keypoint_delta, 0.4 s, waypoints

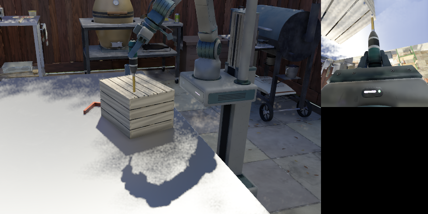R -111 285 1270, -57 82 -5, 7 -1 -100, 34. Base. Camera 662, 1 37 93, 100 -2 0

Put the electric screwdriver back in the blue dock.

R484482632503499483493500550 B500500500
